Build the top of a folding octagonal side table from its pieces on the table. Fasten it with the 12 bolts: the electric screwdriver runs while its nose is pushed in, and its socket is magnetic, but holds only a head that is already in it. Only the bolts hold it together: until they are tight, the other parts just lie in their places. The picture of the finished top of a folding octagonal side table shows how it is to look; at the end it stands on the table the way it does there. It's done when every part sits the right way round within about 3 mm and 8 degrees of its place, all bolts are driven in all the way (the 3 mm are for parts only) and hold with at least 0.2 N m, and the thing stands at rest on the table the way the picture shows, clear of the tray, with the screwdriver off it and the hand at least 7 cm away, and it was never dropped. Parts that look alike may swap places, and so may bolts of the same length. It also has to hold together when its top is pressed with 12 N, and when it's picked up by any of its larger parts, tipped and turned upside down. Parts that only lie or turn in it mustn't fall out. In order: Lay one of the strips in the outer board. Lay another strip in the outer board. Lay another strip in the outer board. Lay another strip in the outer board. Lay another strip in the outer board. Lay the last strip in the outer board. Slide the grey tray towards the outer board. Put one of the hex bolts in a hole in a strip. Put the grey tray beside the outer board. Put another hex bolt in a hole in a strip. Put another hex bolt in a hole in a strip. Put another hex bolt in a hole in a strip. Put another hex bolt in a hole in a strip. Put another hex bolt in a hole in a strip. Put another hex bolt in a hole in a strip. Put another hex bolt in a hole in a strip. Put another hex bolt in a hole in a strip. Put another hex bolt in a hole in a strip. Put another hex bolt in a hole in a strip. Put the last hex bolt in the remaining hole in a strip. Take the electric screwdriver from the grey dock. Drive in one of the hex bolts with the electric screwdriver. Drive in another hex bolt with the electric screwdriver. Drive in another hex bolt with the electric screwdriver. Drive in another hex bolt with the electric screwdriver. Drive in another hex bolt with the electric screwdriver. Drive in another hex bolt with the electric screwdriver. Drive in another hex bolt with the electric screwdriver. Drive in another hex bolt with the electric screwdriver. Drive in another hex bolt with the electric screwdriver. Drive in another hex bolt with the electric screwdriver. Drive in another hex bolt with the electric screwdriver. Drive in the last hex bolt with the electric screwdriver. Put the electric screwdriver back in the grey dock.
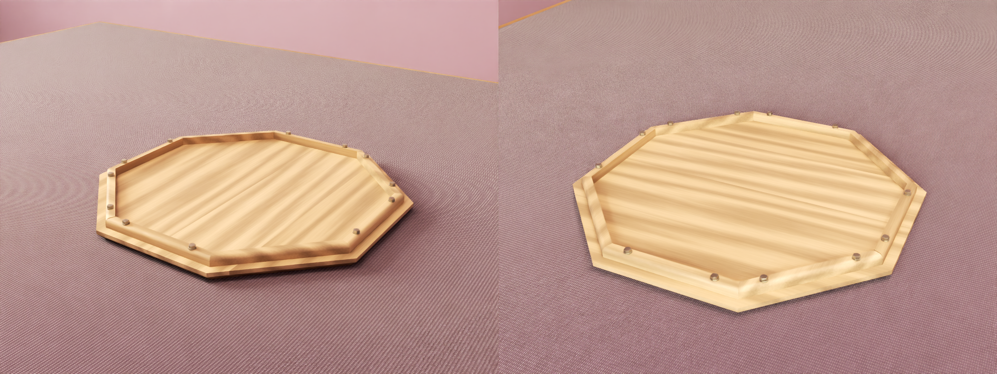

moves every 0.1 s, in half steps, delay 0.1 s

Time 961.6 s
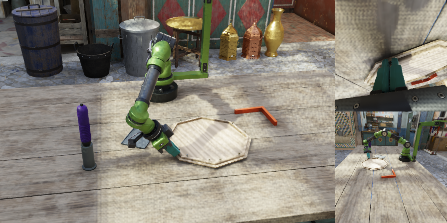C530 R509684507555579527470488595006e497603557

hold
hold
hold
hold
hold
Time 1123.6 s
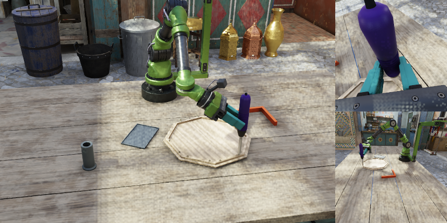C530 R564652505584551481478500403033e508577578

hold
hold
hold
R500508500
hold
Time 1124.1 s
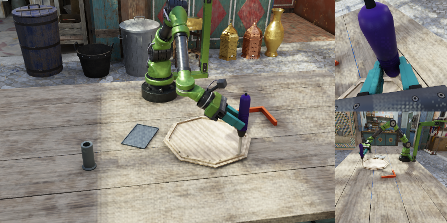C530 R564652505584551480478500403033e508577578

hold
hold
R500508502
hold
R500508502
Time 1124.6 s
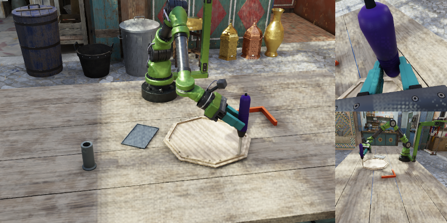C530 R564653505584551481478500403033e508577578

hold
hold
hold
R500508502
hold
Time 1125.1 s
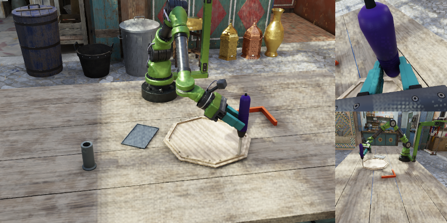C530 R564653505584551481478500403033e508577578

hold
hold
R500508502
hold
R500510500
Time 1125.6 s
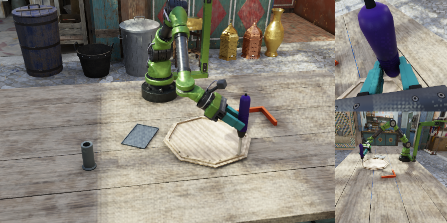C530 R564653505584551480478499403033e508577578

hold
hold
hold
hold
hold
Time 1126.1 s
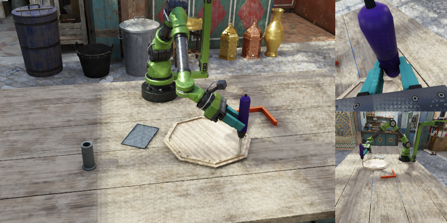C530 R564653505584551481478500403033e508577578

hold
hold
hold
hold
hold
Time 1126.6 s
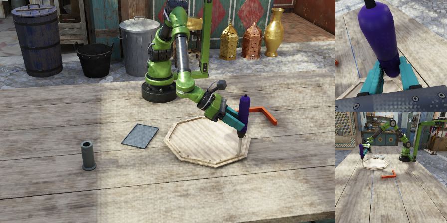C530 R564653505584551481478500403033e508577578

hold
hold
hold
hold
R500506502
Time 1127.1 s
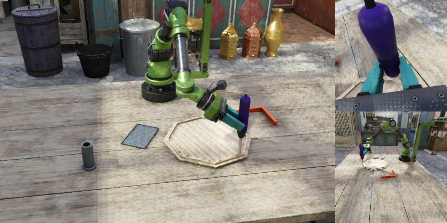C530 R564653505584551481478500403033e508578578

hold
hold
hold
hold
hold
hold
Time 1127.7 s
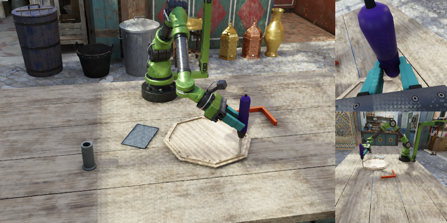C530 R564653505584551481478500403033e508577578

hold
hold
hold
hold
hold
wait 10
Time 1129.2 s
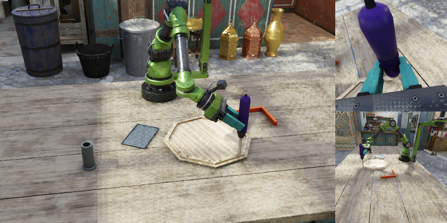C530 R564653505584551481478500403033e508577578

hold
hold
hold
hold
hold
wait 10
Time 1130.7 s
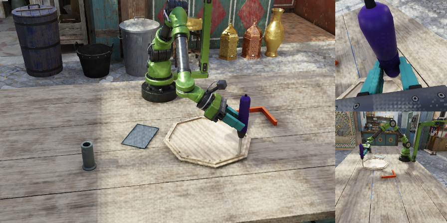C530 R564653505584551481478500403033e508577578

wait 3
R500504502
R500500502
R499498504500500500500
R497498507496500499500
R494500515489500496500
R489500522482500491500
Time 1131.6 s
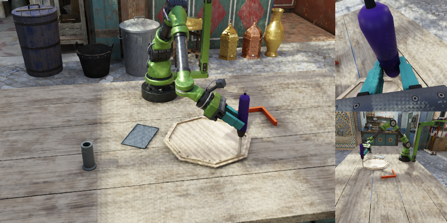C530 R563653506585549479477497403033e508577579

R488502528478498487500
R487506531476498488500
R487508531474498488500
R486512529473498486500
R486512527476498488500
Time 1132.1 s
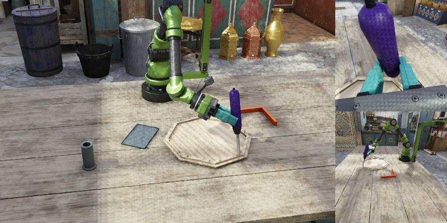C530 R560654513590531469475476406033e504575580

R487510522480500491500
R492506513487500496500
R497498507
R498488502
R498478500500500500500
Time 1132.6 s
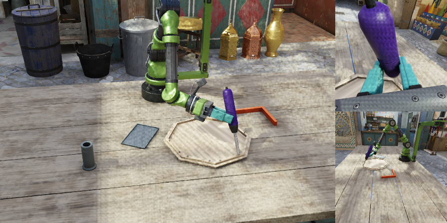C530 R557655518591521466474465410033e502576577

R503470506500498500500
R507466515502496502500
R515468530503494504500
R522476549505490505500
R529480562507486507500
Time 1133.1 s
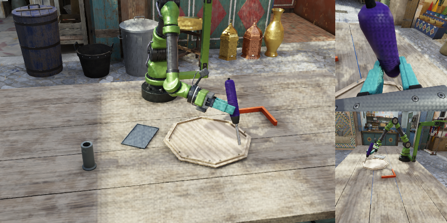C530 R560648522592524469478466409033e502571584

R536484571508486509500
R536490569508486511500
R533498563506486509500
R525504551505490505500
R519508539505492503500
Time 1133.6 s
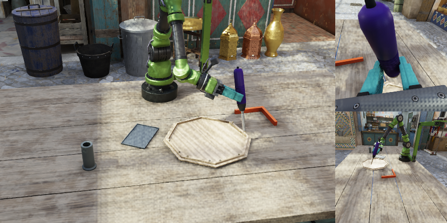C530 R568646540592534483493471405033e503565596

R510510525503494504500
R507512517
R504512510
R501512504
R500510500
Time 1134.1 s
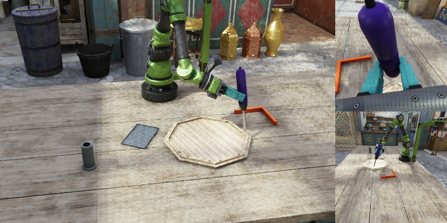C530 R571649545592536486496472404033e504564597

R500506500
R500502500
hold
hold
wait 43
R500500502502504500500
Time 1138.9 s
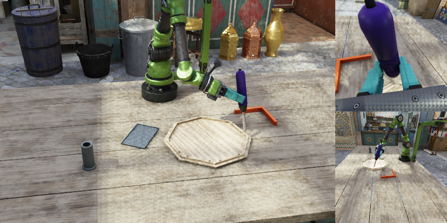C530 R571651545592536486496472404033e505565595

R499500506502508498500
R500500512501510496500
R500500512501512496500
R500500510502510498500
R499500506502506498500
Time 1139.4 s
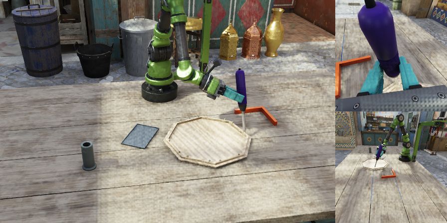C530 R571651548591535479488474404033e504564597

R500500502
R500502502
R500502500
R500502500
R502502498
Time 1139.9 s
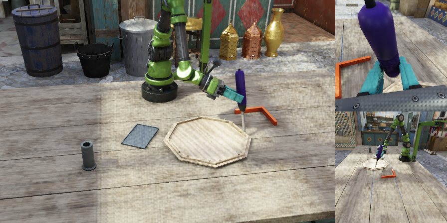C530 R571652548591534478486475404033e505564597

hold
R502500498
R501500496502502500500
R506496487509502505500
R511494480520500509500
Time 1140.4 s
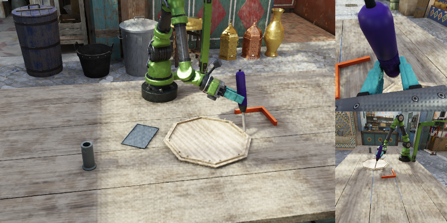C530 R571652547591535477485476404033e505565597

R512496476524500512500
R512498476524500512500
R510500476524500512500
R510502476524500512500
R508502485515502508500
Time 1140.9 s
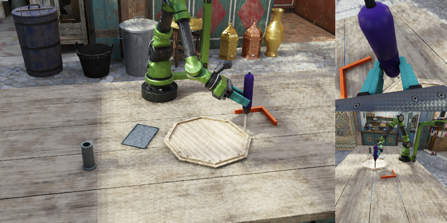C530 R575651541586549487488496401033e506565597

hold
R500500500
hold
hold
hold
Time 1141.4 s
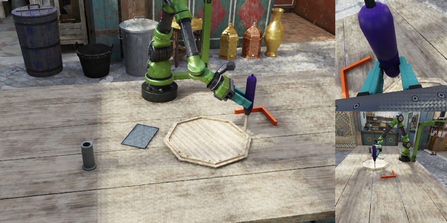C530 R575651539585551488487500401033e506565596

hold
R500502500
R500504500
R500506500
R500508500
R500510500
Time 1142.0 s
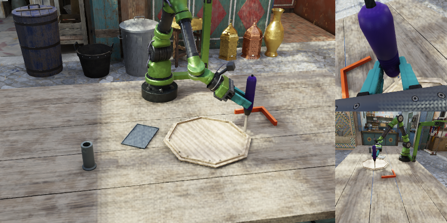C530 R575651539585551489487500401033e506566595

hold
R500508500
hold
R500506500500500502500
hold
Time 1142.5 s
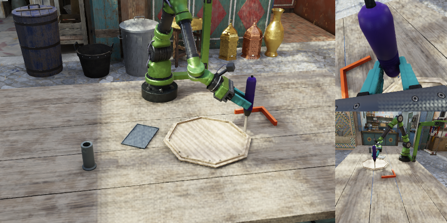C530 R575652539585551489487500401033e507566595

hold
hold
hold
hold
R498508500
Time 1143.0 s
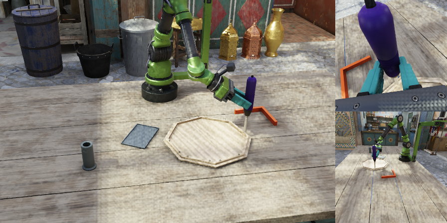C530 R575652539585551489487500401033e507566595

hold
R500508500
hold
hold
hold
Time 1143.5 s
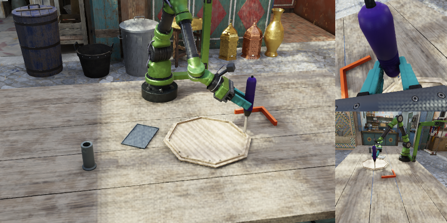C530 R575652539585551489487500401033e507566595

hold
R500508500
hold
hold
hold
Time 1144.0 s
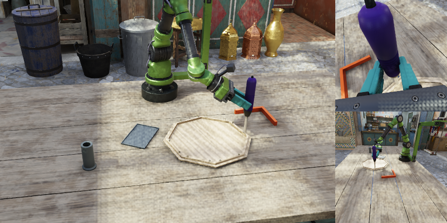C530 R575653539585551489487500401033e507566594

hold
hold
R498508498
hold
hold
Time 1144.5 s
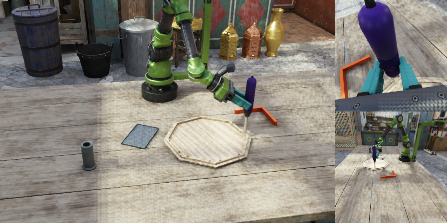C530 R575653539585551489487500401033e507566594

hold
R498506500
hold
hold
hold
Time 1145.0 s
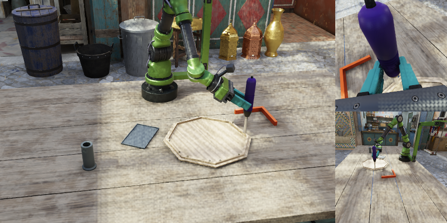C530 R575653539586551489487500401033e507566594

hold
R498508500
hold
hold
hold
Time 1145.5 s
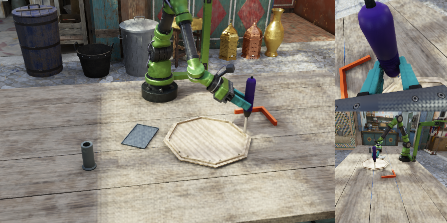C530 R575653539586551489487500401033e507566594

R500508500
hold
hold
hold
hold
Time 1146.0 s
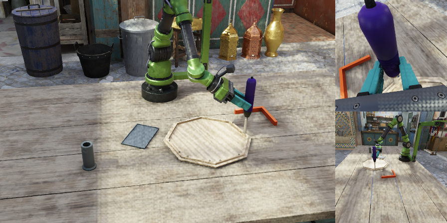C530 R575653539585551489487500401033e507566594

hold
hold
hold
hold
hold
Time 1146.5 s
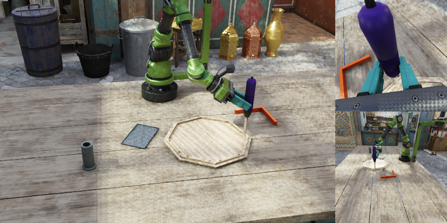C530 R575653539585551489487500401033e507566594

hold
hold
hold
R498504498
R498500498
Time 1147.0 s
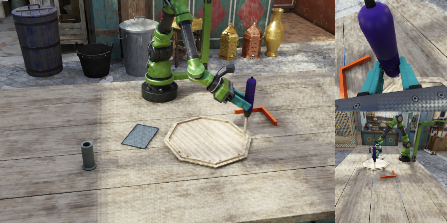C530 R575653539585551489487500401033e507566594

R499498496505500503500
R501498494507500505500
R506500487513500508500
R511502478522502513500
R512504472527502514500
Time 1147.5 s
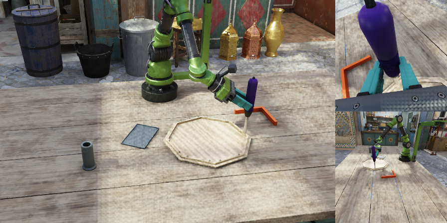C530 R576653538584554492488505401033e507567593

R513504469527500514500
R515508469527500514500
R515510469527502514500
R512510472524502512500
R510510476520502509500
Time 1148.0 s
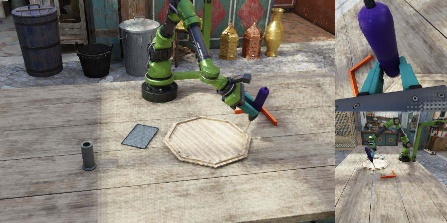C530 R580654530575565509486529406033e513573585

R508502485511502506500
R503492493
R502482498
R500474500
R496470511499494496500
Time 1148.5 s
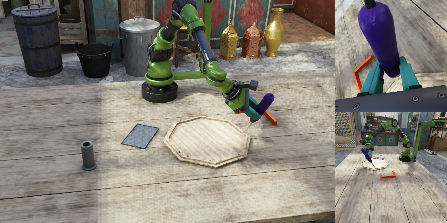C530 R582654526572568515483538409033e515577581

R491466522497490492500
R484470537496484488500
R478480548493478485500
R474488553493474485500
R476492553493476485500
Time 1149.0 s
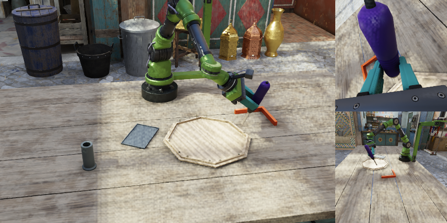C530 R578647534575563521496535406033e511573585

R479498542496480487500
R485502531496484490500
R489508522499490494500
R492512515499494496500
R495512509500496498500
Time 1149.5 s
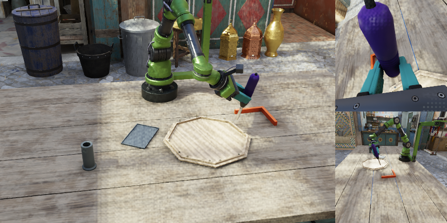C530 R573648544576556531516530406033e507571586

R499510504
R500508502
R500506500
hold
R500500498
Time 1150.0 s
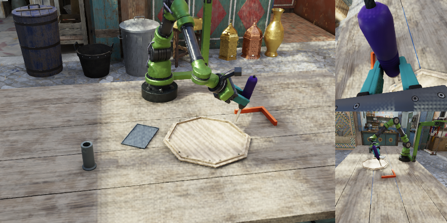C530 R573651546576556532517530406033e507571585

hold
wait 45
R498498502500498498500
R496500503501494496500
R494500503503488495500
R495500507503480495500e507516481
